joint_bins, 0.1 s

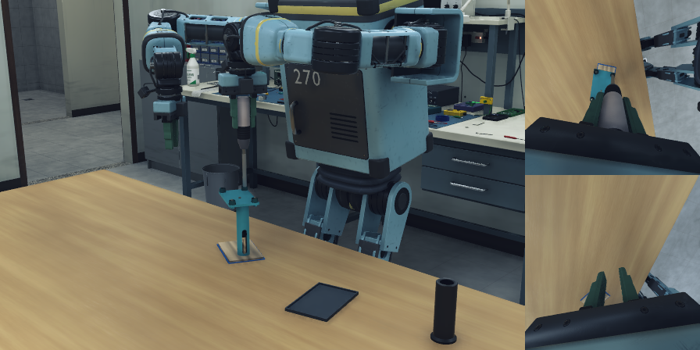R joints 110 62 -113 122 87 -76 -60, 366 -289 232, 0 0 -100, -87 -50 0, 24. L joints 102 6 -88 106 93 -92 160, 324 -49 314, 0 1 -100, -87 49 0, 32. Torso joints 511. Base. Camera 1469 1200 650, -67 -69 -27, -72 70 -1

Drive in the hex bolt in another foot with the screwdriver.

128 128 128 128 128 128 128 56 128 128 128 128 128 128 128 0 128 128 128 128
